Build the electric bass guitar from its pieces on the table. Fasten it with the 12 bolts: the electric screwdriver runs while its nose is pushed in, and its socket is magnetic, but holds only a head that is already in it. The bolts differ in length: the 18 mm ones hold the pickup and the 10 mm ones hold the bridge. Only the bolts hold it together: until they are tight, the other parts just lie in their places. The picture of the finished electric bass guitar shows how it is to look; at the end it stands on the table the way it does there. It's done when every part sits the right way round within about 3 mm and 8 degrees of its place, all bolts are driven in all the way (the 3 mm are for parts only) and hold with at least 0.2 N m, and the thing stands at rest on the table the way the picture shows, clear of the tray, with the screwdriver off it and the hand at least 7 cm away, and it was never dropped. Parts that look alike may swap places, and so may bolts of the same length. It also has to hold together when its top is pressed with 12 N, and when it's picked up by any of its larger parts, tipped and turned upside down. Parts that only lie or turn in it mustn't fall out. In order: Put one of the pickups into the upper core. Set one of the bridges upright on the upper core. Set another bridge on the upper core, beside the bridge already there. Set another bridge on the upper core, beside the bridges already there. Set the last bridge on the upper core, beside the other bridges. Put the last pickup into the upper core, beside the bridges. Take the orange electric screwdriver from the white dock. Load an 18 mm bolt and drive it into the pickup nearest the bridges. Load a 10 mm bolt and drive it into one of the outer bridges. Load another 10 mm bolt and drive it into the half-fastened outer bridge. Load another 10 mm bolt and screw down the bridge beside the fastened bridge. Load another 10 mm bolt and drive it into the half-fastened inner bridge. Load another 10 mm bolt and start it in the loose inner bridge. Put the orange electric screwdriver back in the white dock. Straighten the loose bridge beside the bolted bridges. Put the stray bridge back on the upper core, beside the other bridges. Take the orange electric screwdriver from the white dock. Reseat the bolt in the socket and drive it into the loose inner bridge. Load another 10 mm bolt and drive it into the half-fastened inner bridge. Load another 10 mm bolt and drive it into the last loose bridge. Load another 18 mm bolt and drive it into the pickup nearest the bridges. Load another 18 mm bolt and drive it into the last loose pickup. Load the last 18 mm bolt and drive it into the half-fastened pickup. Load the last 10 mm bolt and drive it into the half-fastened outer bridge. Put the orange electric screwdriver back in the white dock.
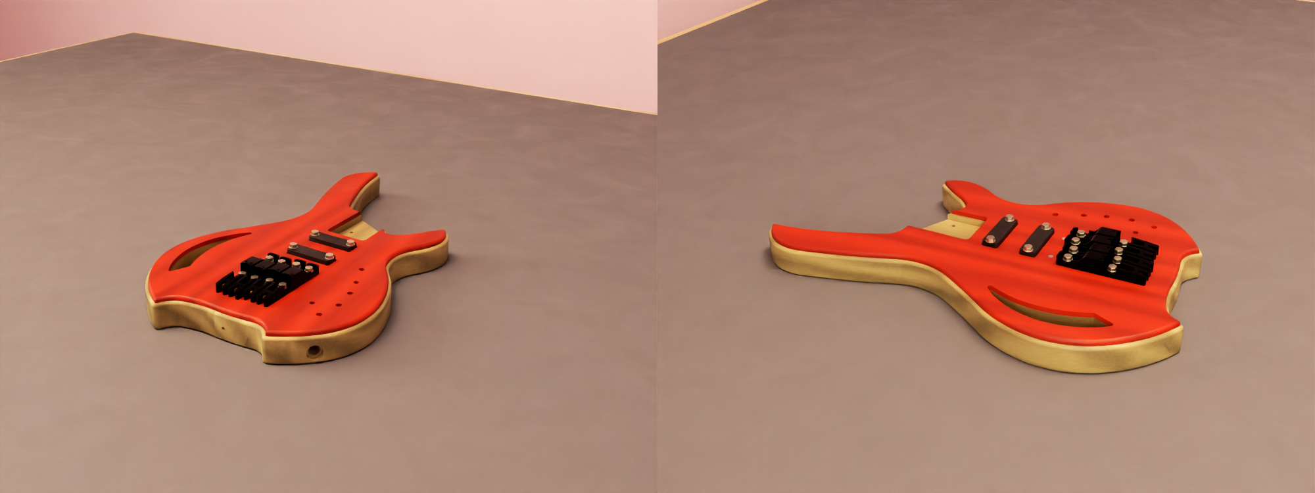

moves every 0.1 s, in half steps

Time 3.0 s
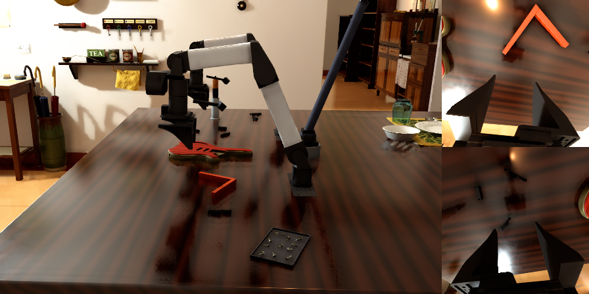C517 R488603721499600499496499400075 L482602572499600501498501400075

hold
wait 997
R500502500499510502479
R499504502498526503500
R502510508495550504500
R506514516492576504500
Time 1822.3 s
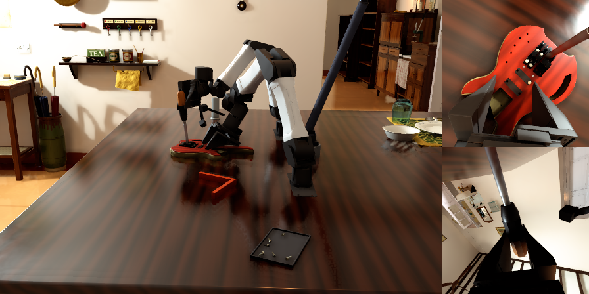C517 R465589653458498409590489458028 L489626643454588488475501597072

hold
hold
hold
hold
hold
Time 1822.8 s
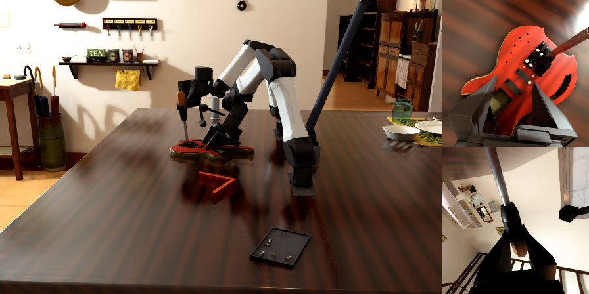C517 R465589653458498409590489458028 L489626643454588488475501597072

hold
hold
hold
hold
hold
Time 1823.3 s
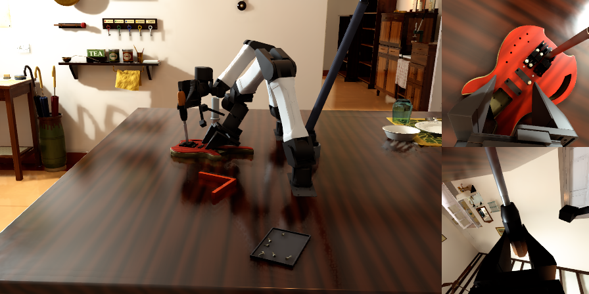C517 R465589653458498409590489458028 L489626643454588488475501597072

hold
hold
hold
hold
hold
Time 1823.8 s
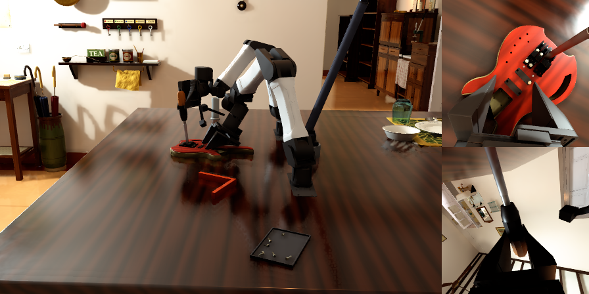C517 R465589653458498409590489458028 L489626643454588488475501597072

hold
hold
hold
hold
hold
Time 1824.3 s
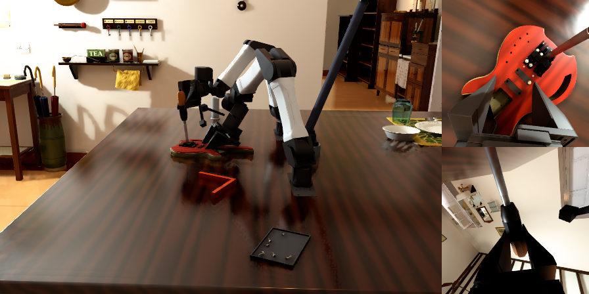C517 R465589653458498409590489458028 L489626643454588488475501597072

hold
hold
hold
hold
hold
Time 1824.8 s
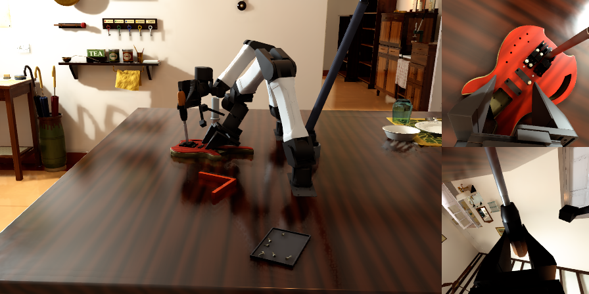C517 R465589653458498409590489458028 L489626643454588488475501597072

hold
hold
hold
hold
hold
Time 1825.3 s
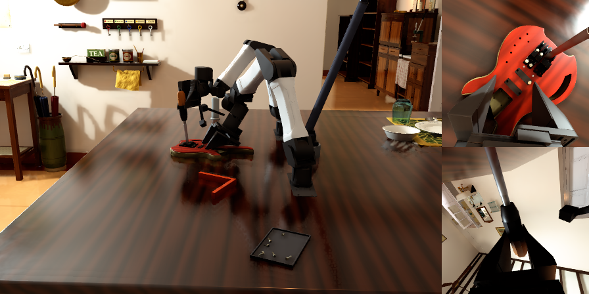C517 R465589653458498409590489458028 L489626643454588488475501597072

hold
hold
hold
hold
hold
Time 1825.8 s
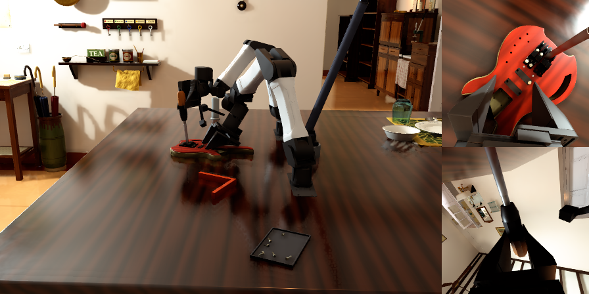C517 R465589653458498409590489458028 L489626643454588488475501597072

hold
hold
hold
hold
hold
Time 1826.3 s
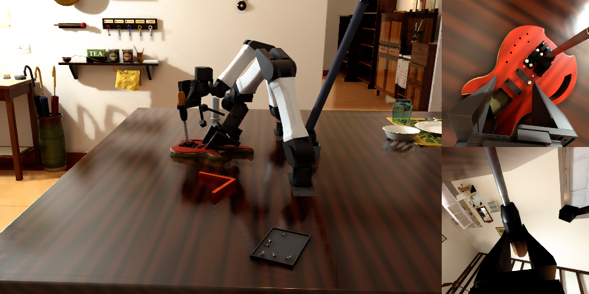C517 R465589653458498409590489458028 L489626643454588488475501597072

hold
hold
hold
hold
hold
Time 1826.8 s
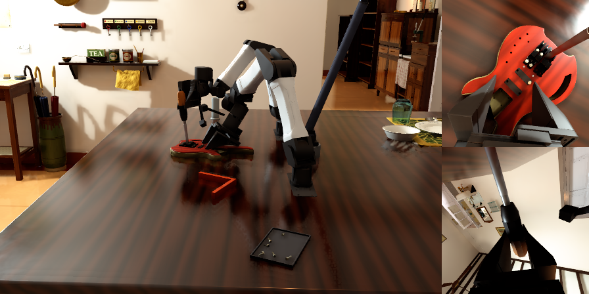C517 R465589653458498409590489458028 L489626643454588488475501597072

hold
hold
hold
hold
hold
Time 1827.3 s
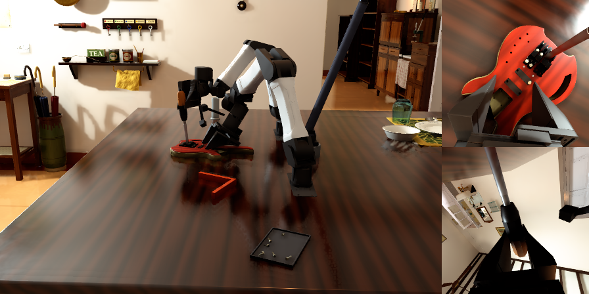C517 R465589653458498409590489458028 L489626643454588488475501597072

hold
hold
hold
hold
hold
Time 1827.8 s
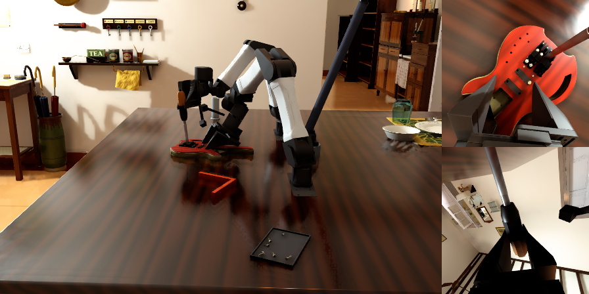C517 R465589653458498409590489458028 L489626643454588488475501597072

hold
hold
hold
hold
hold
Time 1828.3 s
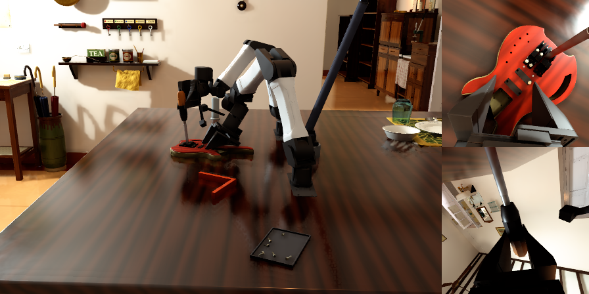C517 R465589653458498409590489458028 L489626643454588488475501597072

hold
hold
hold
hold
hold
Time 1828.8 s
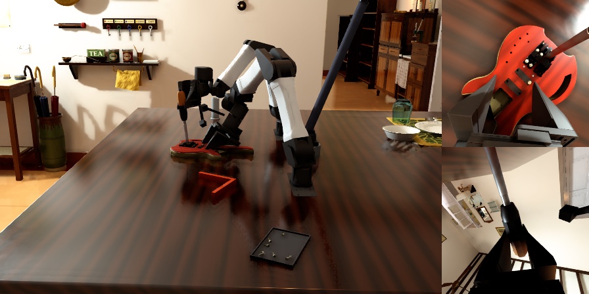C517 R465589653458498409590489458028 L489626643454588488475501597072

hold
hold
hold
hold
hold
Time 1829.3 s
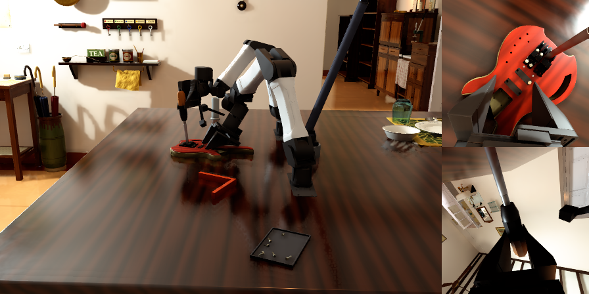C517 R465589653458498409590489458028 L489626643454588488475501597072

hold
hold
hold
hold
hold
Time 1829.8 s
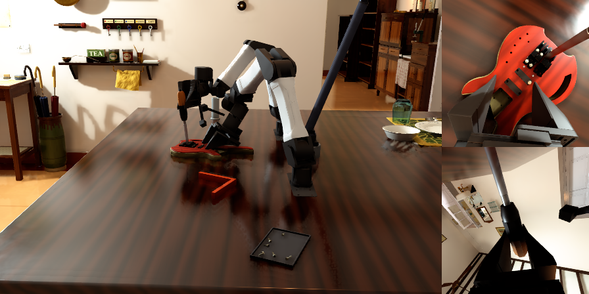C517 R465589653458498409590489458028 L489626643454588488475501597072

hold
hold
hold
hold
R492466502495504514500
